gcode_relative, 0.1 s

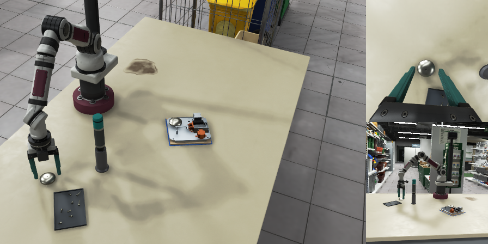R 86 -439 789, 0 0 -100, 77 64 0, 63. Camera 786 -1160 1820, -24 73 -64, 93 36 7

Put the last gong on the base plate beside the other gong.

G91 G1 X-0.5 Y-0.1 Z0.0
